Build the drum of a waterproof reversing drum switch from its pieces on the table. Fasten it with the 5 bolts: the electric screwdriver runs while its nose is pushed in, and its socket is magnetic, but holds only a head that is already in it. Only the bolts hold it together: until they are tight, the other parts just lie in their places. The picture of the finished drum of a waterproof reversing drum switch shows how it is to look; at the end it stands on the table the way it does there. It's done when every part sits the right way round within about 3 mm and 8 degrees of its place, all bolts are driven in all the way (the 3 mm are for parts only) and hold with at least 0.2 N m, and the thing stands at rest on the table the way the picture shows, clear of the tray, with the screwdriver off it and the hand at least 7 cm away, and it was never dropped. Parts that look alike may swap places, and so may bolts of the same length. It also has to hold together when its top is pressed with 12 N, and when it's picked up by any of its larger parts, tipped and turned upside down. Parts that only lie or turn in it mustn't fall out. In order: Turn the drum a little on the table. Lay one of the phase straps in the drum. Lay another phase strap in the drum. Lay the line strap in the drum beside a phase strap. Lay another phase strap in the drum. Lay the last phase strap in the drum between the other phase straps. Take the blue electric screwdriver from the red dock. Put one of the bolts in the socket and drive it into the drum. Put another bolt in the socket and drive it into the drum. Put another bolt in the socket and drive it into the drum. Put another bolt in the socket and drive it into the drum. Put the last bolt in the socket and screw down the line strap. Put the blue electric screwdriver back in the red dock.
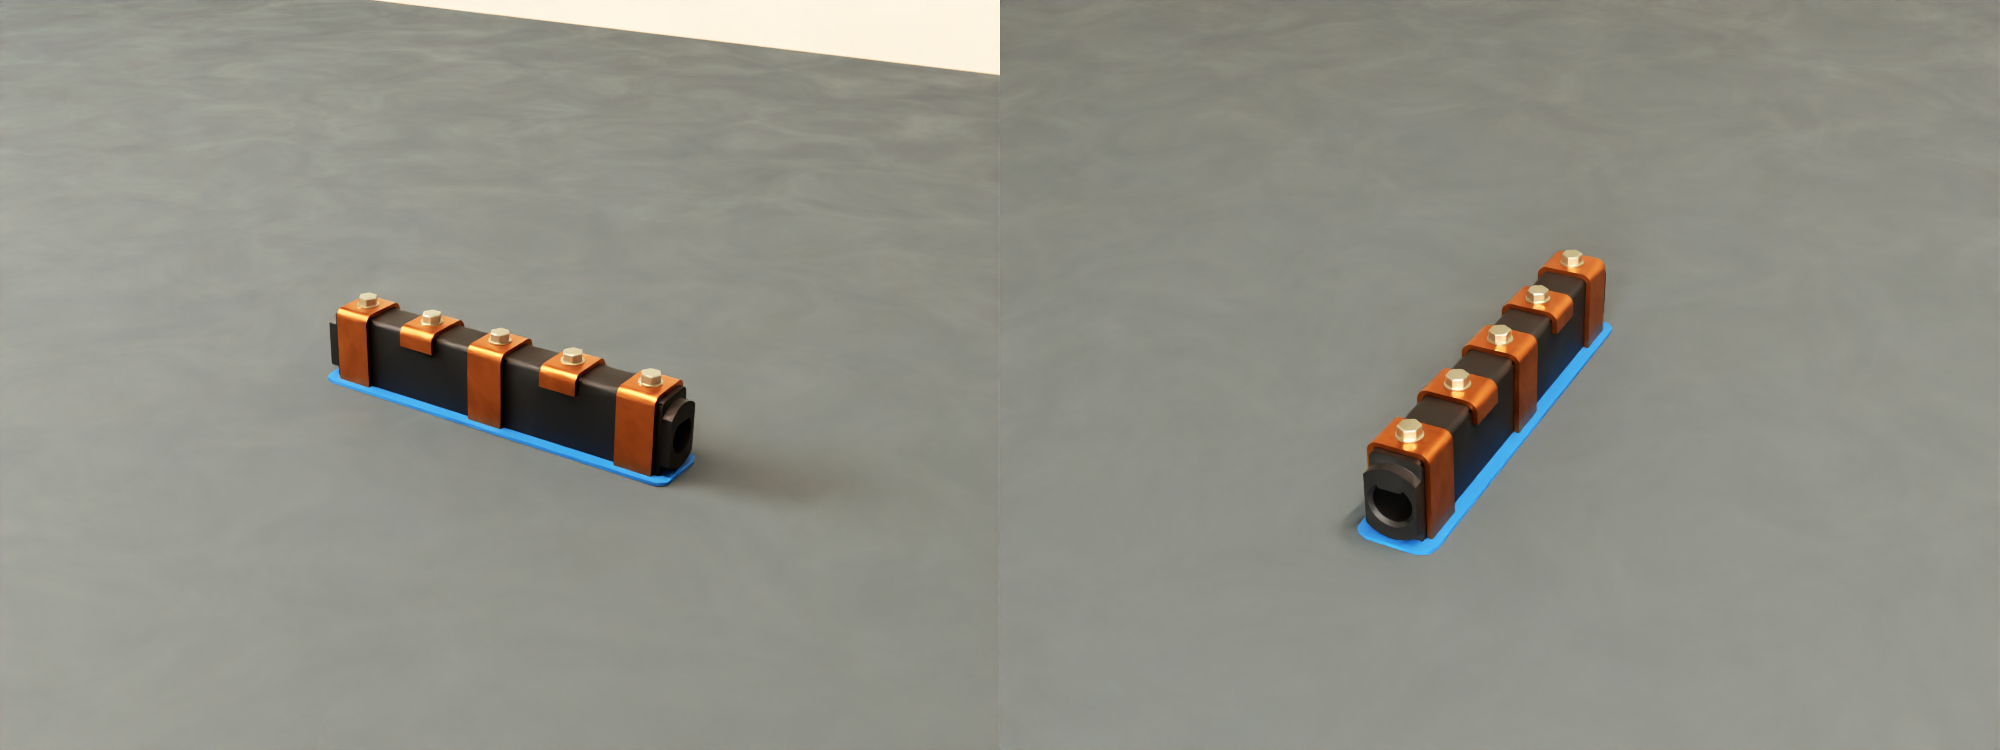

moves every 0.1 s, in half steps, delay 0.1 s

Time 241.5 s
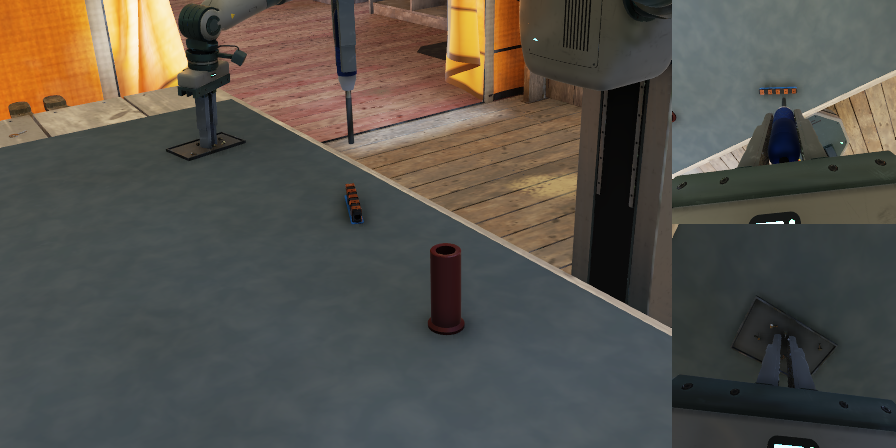C525 R420641668493600504457500410010e482560727 L498581579501600500482500598033e564528527

L501512510
hold
hold
hold
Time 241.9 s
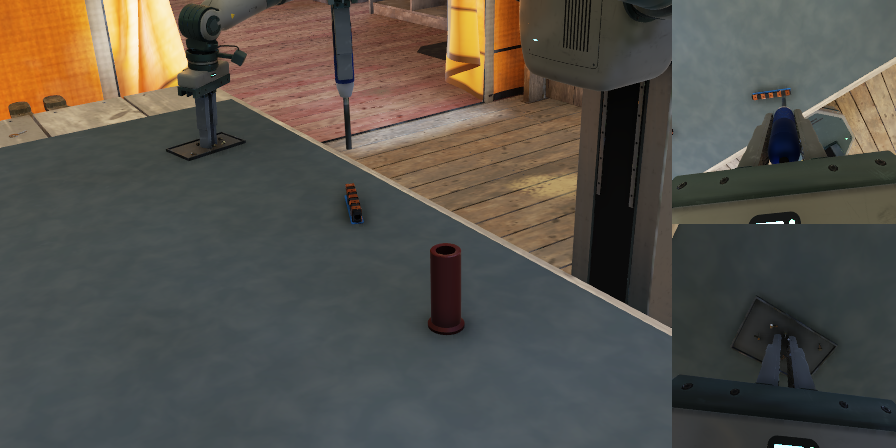C525 R420641668493600504457500410010e482560727 L497585583500600501490499600033e562530528

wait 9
R502500501500500500490
hold
hold
hold
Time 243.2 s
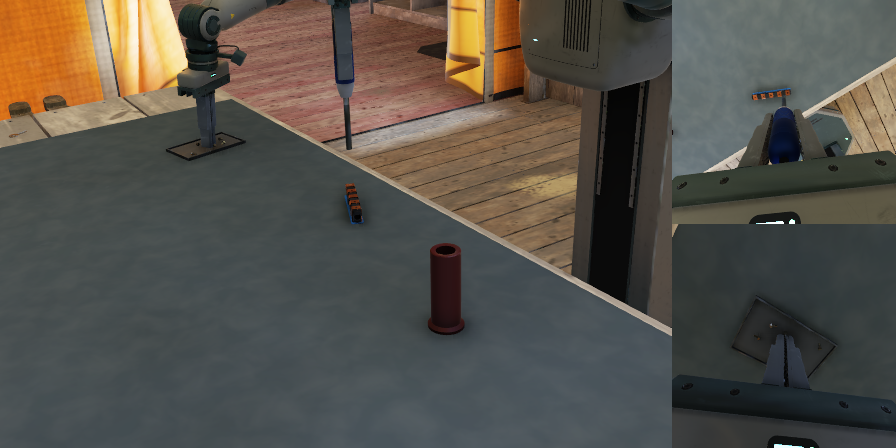C525 R420641668493600504457500410002e482560727 L497585583500600501490499600033e562530528

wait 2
R504496502
R504484502
R505468498499502502500
R514454487493506501500
R530448475485512499500 L504496500
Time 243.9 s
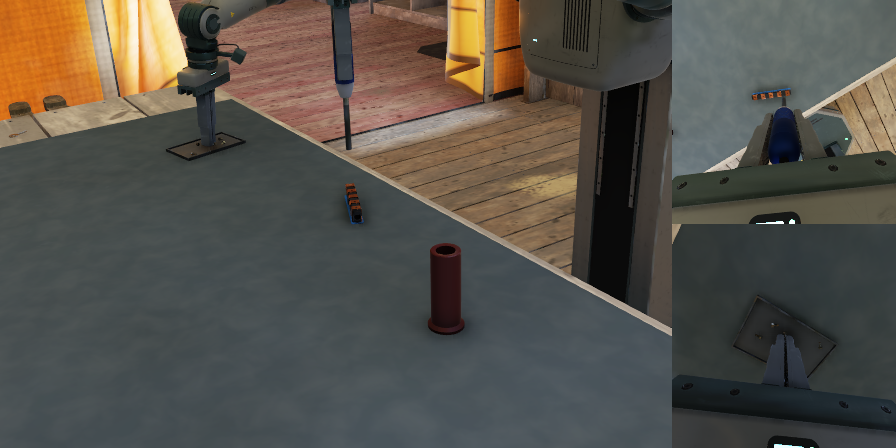C525 R420639668492600503456500410002e483559728 L497585583500600501490499600033e562530528

R551452457475520495500
R570456438465524492500
R585462424459528491500
R594466412456532489500
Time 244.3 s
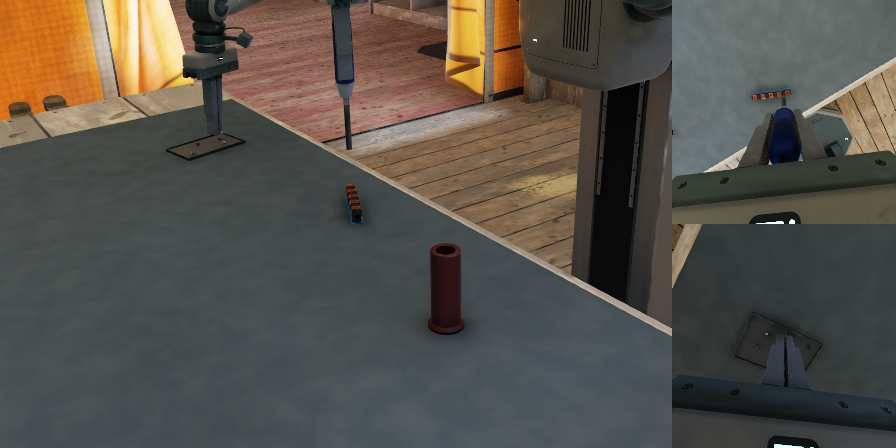C525 R426632663494600493448490415002e484558733 L497585583500600501490499600033e562530528

R599472406455532487500
R600476404454532484500e518514537
R600482404454530479500
R600484404455530478500
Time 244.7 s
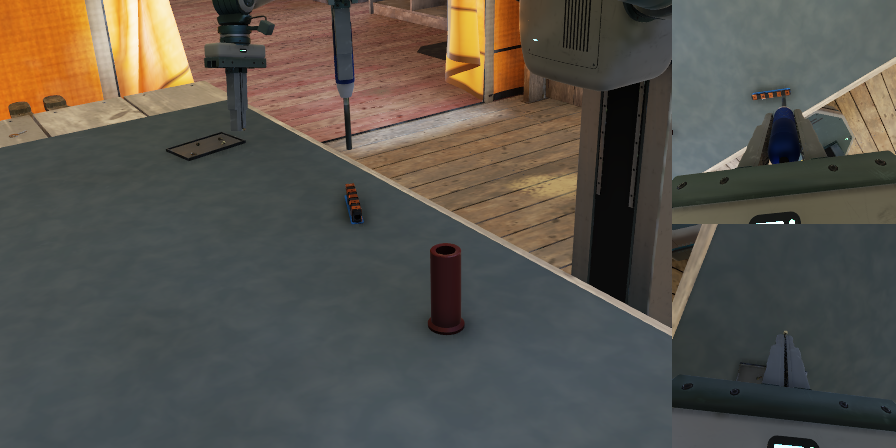C525 R442628648496595469433475430002e488560741 L497585583500600501490499600033e562530528

R602488405456530476500
R603488404456528476500
R604488402455526473500
R604490402455524473500e507530508
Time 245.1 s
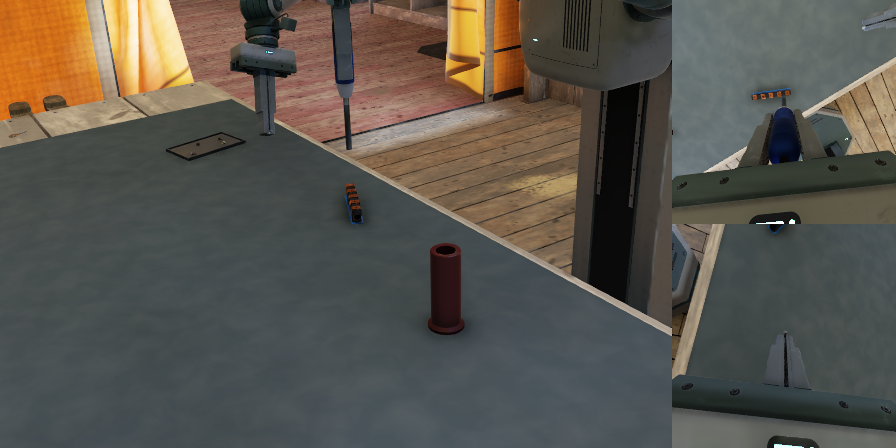C525 R459626632500585447419469451002e491563746 L497585583500600501490499599033e562530528

R601492403455524471500
R599494402456522469500
R599498399456520467500
R596498395459518466500
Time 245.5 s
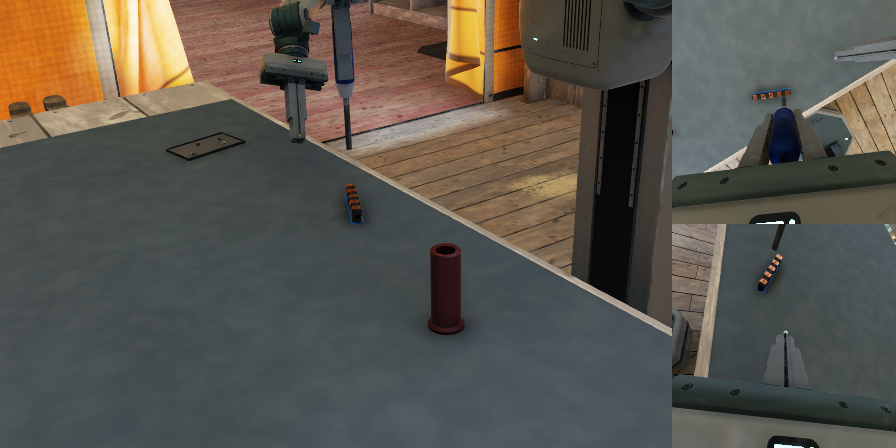C525 R475625616504569427408474470002e492569747 L497585583500600501490499600033e562530528

R593498393459518466500
R584496396461514467500e489572449
R572496407466512470500
R557498422471508475500
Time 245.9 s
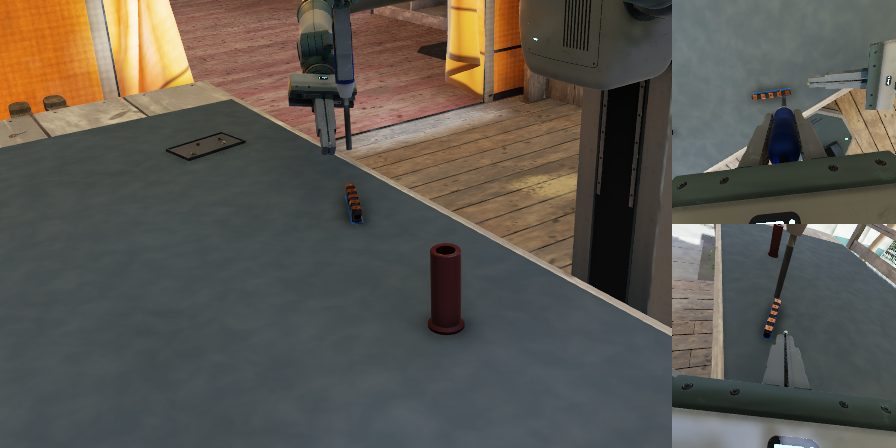C525 R490625598507549413402488485002e490579741 L497585583500600501490499600033e562530528

R537500441478506481500
R522502460486504488500
R512498479492502493500
hold
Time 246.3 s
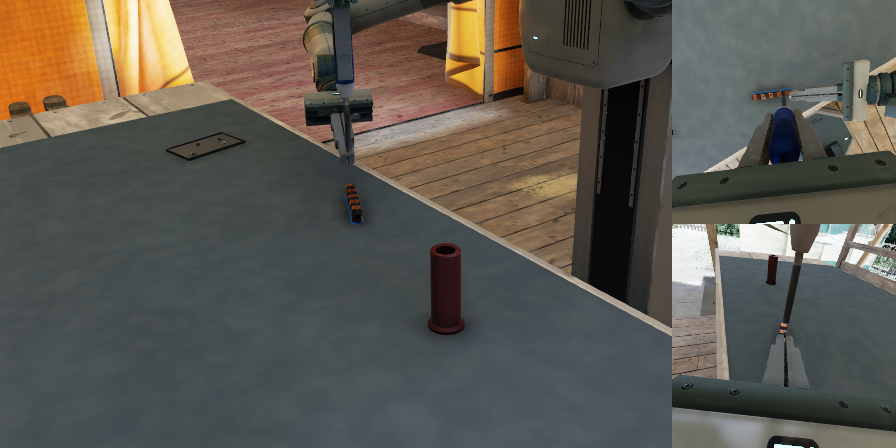C525 R498625587509536407401499490002e490591734 L497585583500600501490499600033e562529528

R504498497
hold
hold
hold
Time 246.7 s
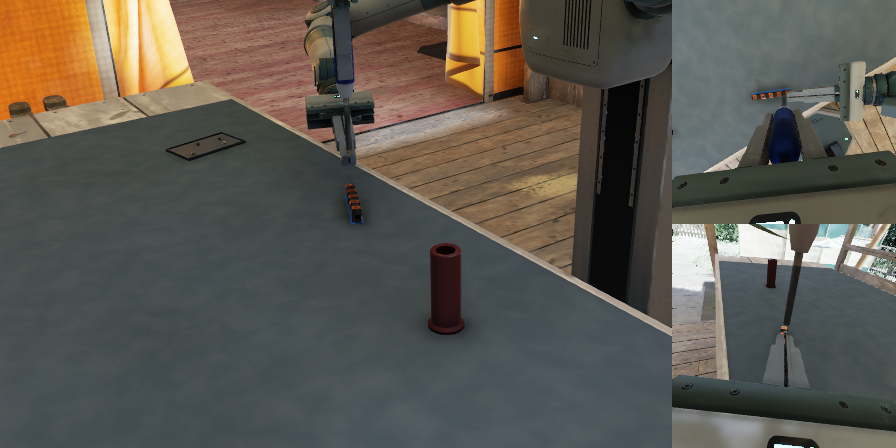C525 R498625586509534407400500490002e491592734 L497585583500600501490499600033e562529528

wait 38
L502498505
L500500512
L501502514
L501502514
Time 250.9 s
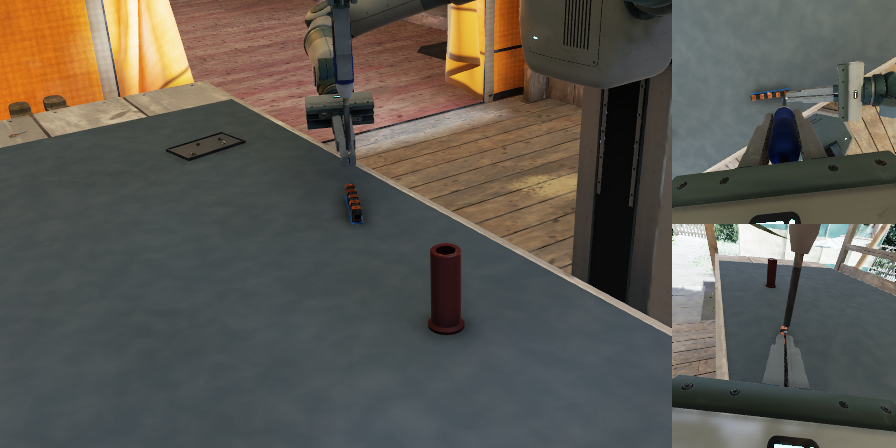C525 R498625586509534407400500490002e491592734 L497586584500600501490499600033e561529529

L502504508
L503504504
L504504502
hold
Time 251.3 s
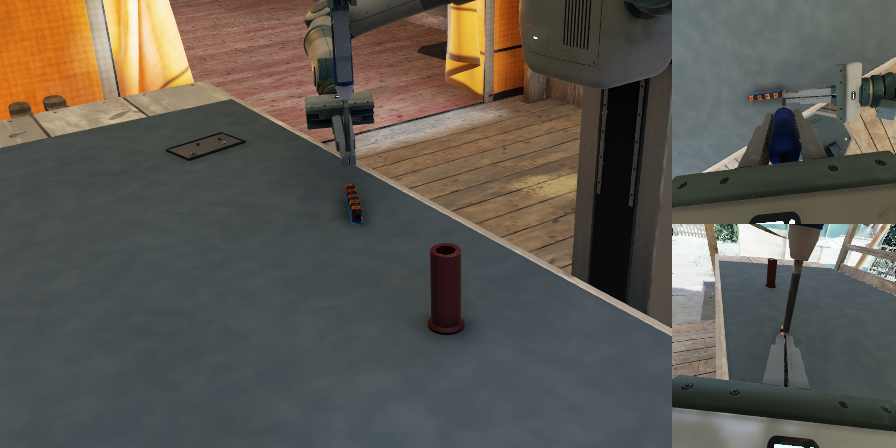C525 R498625586509534407400500490002e491592734 L497587585500600501490499599033e561530530

hold
L503498499
hold
L504498497
L505498498
L507498499
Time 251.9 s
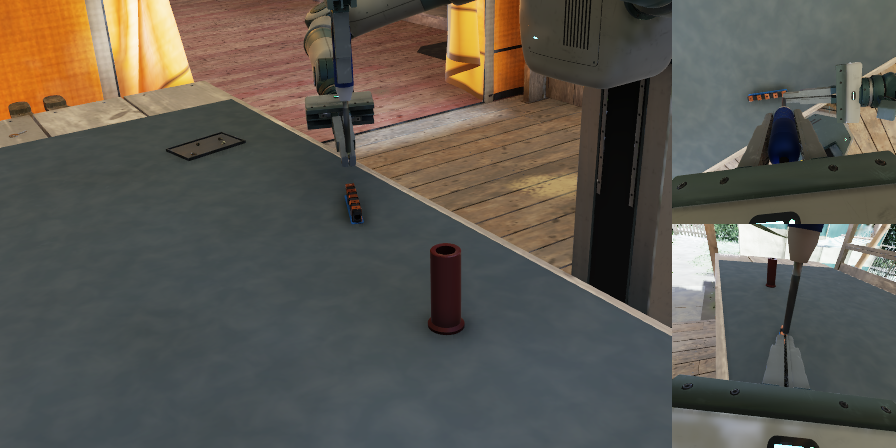C525 R498625586509535407400500490002e491592733 L497587585500600501490499600033e561530530

L506498501
L504498502498504499500
L501500503500526500500
L500500500500552500500
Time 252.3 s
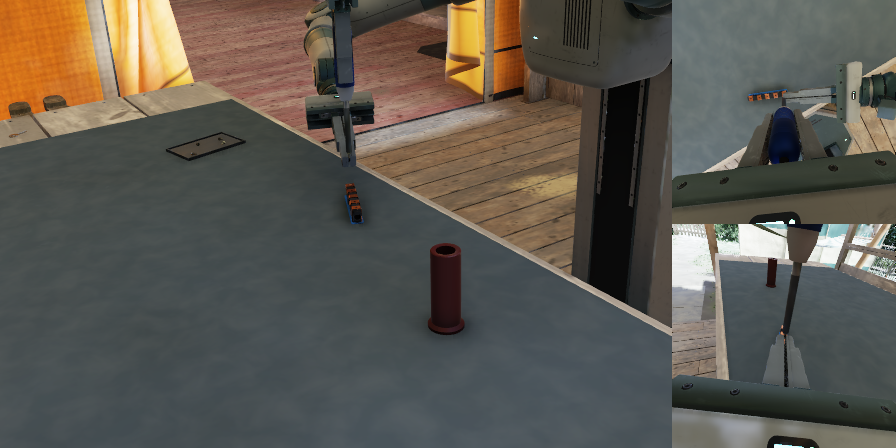C525 R498625586509535407400500490002e491592733 L497587586500600500491500600033e561530530

L500500500500576500500
L503500499500590500500
R505494498 L504500502500598500500
L505498503502600501500
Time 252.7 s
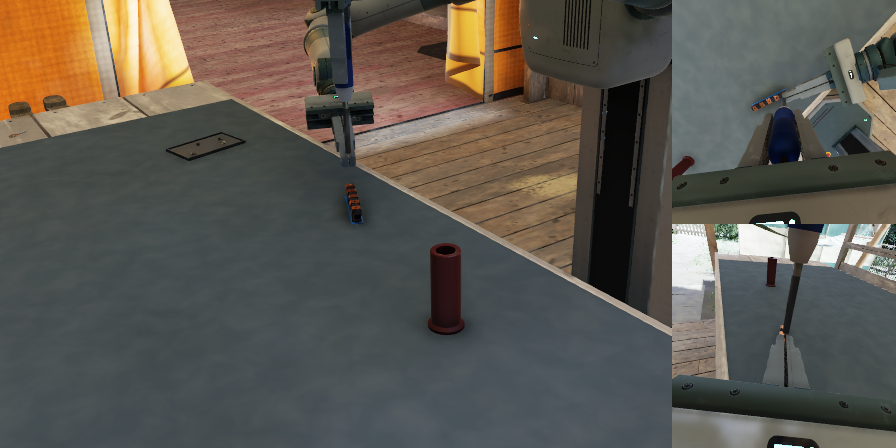C525 R498625586509535407400500490001e491592733 L497587586500600500527500596033e560532530

L504498502502604501500
L504498502502602501500
L504498502502576501500
hold
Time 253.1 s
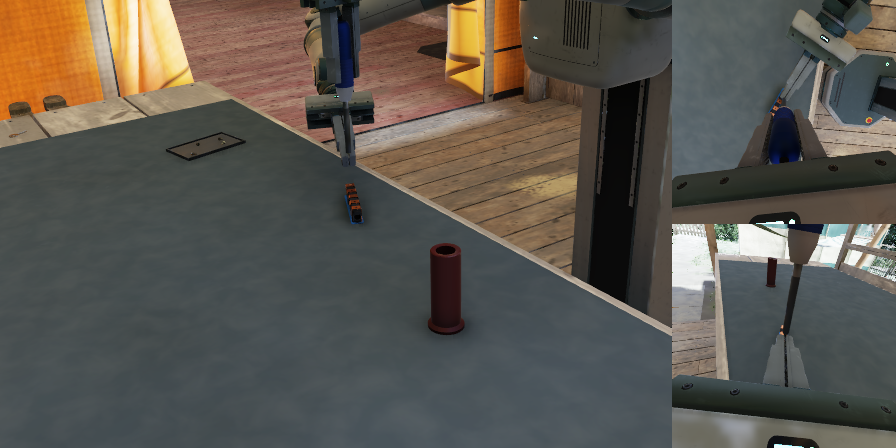C525 R498625586509535407400500490001e491592734 L497588586500600499581500559033e559535530

hold
hold
hold
hold
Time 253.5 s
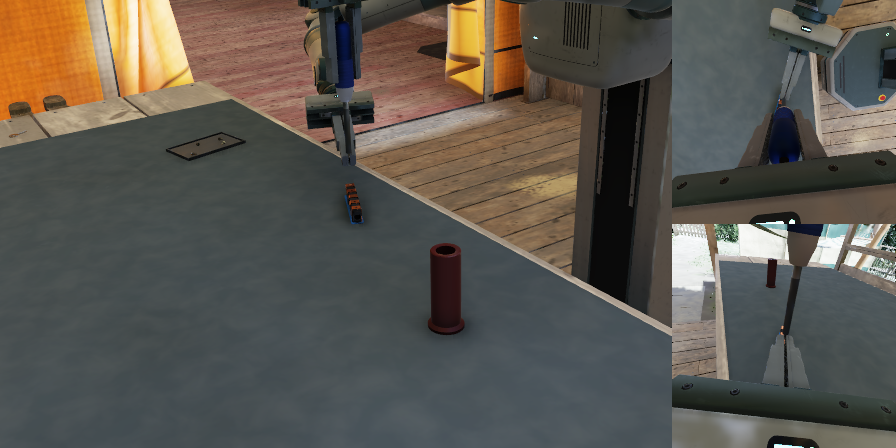C525 R498625586509534407400500490002e491592734 L497588586500600499587500550033e559535530

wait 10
R504498497500500500524
hold
hold
hold
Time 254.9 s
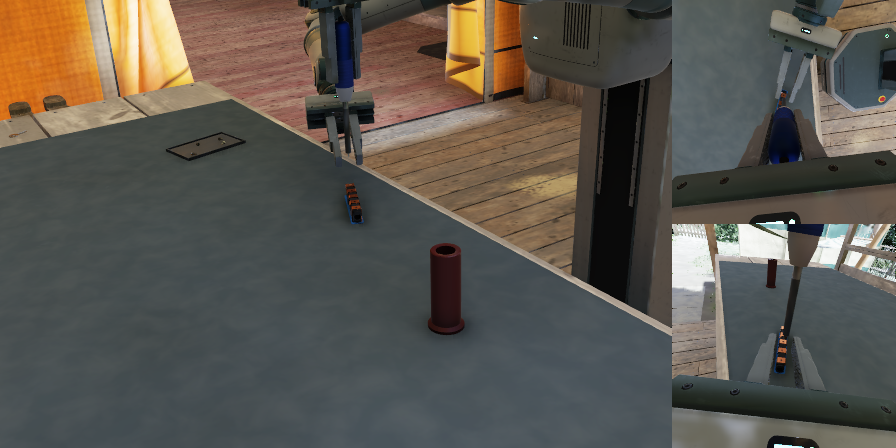C525 R498625586509534407400500490026e491592733 L497588587500600500587500550033e559535530

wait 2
R502496505
R500492516
R499488527
R501484532e499468527 L503496499
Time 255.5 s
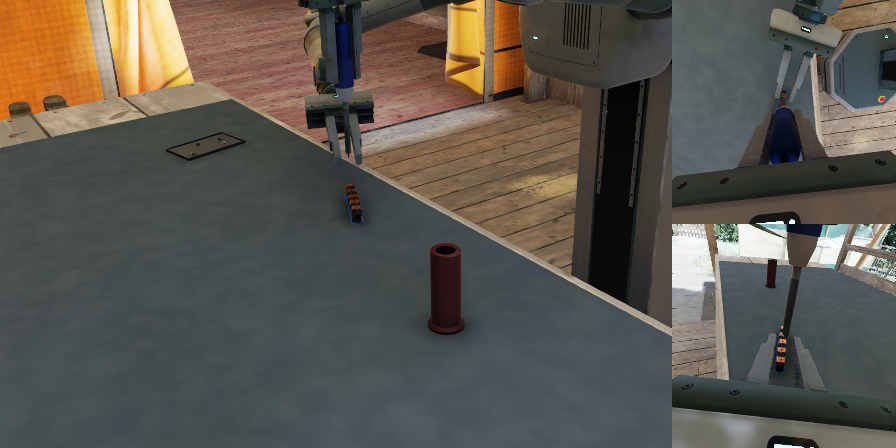C525 R498625587509534407400500490026e491591734 L497588586500600500587500550033e559536530

R502488526504500500500 L503504499
R502500513510500503500 L504516497
R501516498517500502500 L502532496
R504530489526500503500 L503548495
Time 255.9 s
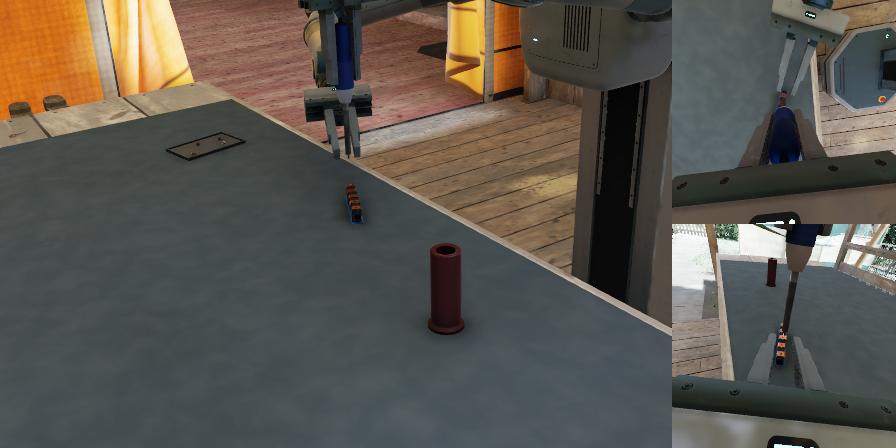C525 R497623592509536407400500490026e491587738 L497589587500600500587500550033e559537530

R504534484529500502500 L503552495
R503530486526502503500 L504544497
R503520490519502503500 L504528500
L504512502
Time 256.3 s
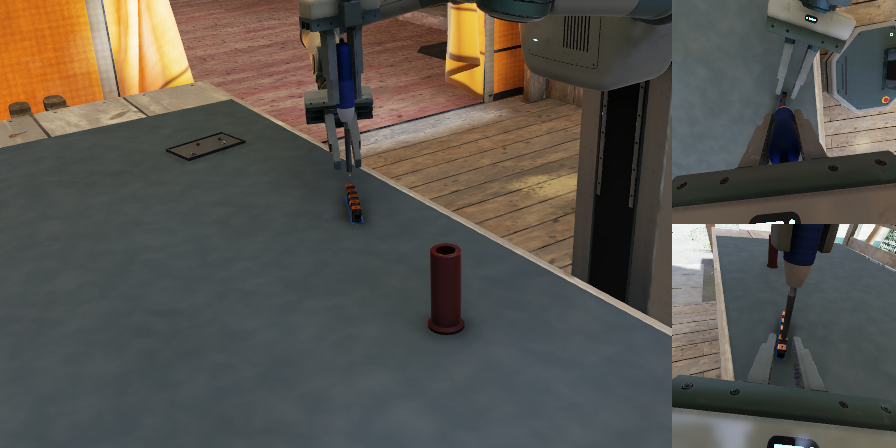C525 R497629590508549413400500490026e488587732 L497597586500600500587500550033e559542528

R503502499
L504498500
hold
hold
hold
